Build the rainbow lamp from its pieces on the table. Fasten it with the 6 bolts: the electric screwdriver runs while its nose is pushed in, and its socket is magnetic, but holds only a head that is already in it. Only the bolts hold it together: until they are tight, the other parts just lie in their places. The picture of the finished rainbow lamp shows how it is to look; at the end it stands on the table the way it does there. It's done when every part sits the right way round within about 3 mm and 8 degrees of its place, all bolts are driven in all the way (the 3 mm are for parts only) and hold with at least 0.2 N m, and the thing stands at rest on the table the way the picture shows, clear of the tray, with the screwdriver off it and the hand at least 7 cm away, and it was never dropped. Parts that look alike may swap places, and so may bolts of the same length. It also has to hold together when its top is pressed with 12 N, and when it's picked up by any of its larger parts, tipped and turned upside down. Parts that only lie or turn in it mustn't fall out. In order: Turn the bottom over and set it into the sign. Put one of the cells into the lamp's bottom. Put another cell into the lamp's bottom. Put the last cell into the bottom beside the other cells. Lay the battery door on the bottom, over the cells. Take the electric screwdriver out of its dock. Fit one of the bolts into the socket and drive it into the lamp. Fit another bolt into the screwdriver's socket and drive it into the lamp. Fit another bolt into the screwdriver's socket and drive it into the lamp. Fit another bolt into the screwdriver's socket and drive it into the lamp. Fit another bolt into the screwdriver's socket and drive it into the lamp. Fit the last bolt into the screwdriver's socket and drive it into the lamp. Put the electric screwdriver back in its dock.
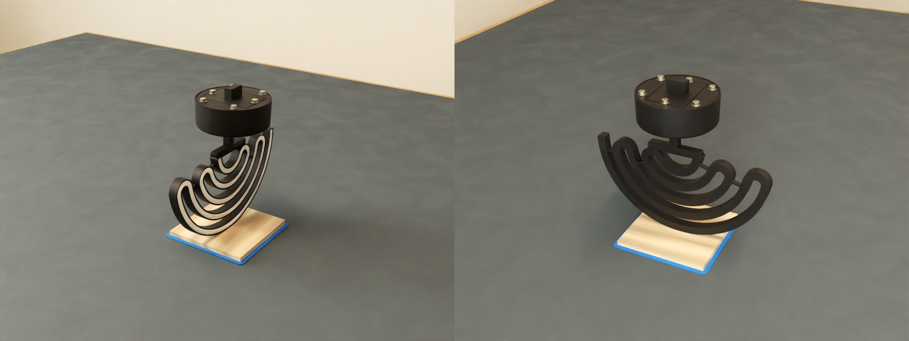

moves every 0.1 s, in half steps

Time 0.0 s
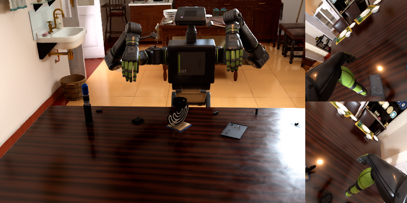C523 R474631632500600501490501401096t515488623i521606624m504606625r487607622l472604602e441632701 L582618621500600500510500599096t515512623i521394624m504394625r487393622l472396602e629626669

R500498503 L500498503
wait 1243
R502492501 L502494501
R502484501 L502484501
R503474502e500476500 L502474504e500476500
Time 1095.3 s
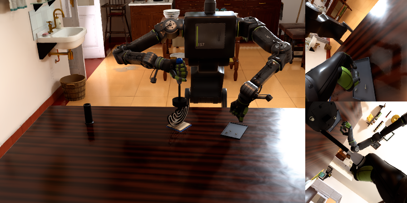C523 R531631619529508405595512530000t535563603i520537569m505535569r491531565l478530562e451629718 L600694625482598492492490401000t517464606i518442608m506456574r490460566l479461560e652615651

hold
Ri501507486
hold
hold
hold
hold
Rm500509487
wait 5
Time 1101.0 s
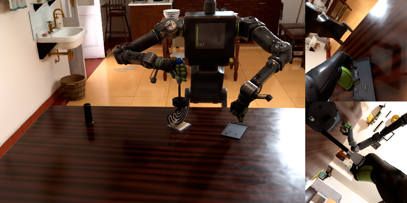C523 R531631619529508405595512530000t535564603i519537569m506535569r491531565l479530562e451629718 L600694625482598492492490401000t517464606i518442608m506456574r490460566l479461560e652615651

hold
Rm500509486
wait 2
Rl500509486
hold
Ri501507487m499510487
hold
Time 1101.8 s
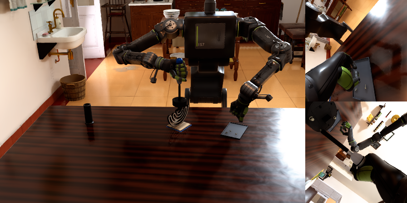C523 R531631619529508405595512530000t535563603i520537569m506535569r491531565l478530562e451629718 L600694625482598492492490401000t517464606i518442608m506456574r490460566l479461560e652615651

hold
hold
hold
hold
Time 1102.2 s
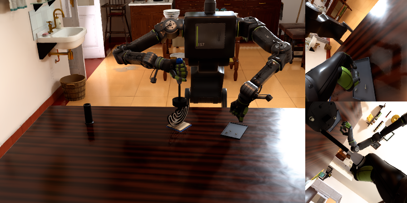C523 R531631619529508405595512530000t535563603i520537569m505535569r491531565l478530562e451629718 L600694625482598492492490401000t517464606i518442608m506456574r490460566l479461560e652615651

hold
hold
hold
Ri502507486
Rm500509487
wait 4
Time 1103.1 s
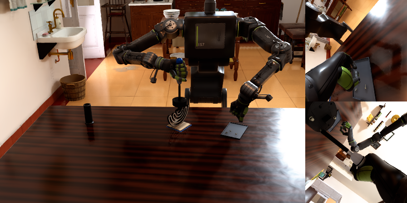C523 R531631619529508405595512530000t535563603i520537569m505535569r491531565l478530562e451629718 L600694625482598492492490401000t517464606i518442608m506456574r490460566l479461560e652615651

hold
hold
Ri501507487
R502500501
R502504501
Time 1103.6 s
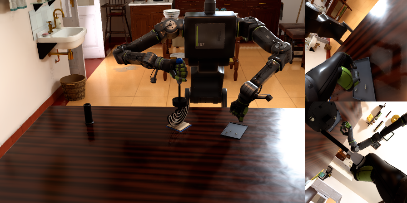C523 R531631619529508405595512530000t535563603i520537569m505535569r491531565l478530562e451629718 L600694625482598492492490401000t517464606i518442608m506456574r490460566l479461560e652615651

R503504502
R503508502
R503508500
hold
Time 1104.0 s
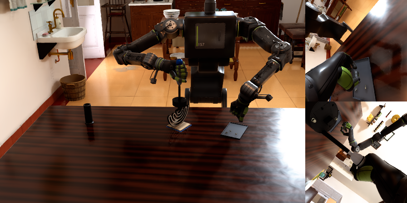C523 R530632619529509405595512530000t535563603i520537569m505535569r491531565l478530562e452629718 L600694625482598492492490401000t517464606i518442608m506456574r490460566l479461560e652615651

hold
hold
R504506501
hold
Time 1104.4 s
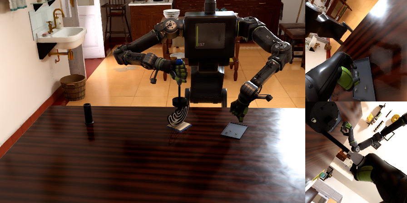C523 R531633618529509405595512530000t535563603i520537569m505535569r491531565l478530562e452629718 L600694625482598492492490401000t517464606i518442608m506456574r490460566l479461560e652615651

hold
hold
Rm501510487
hold
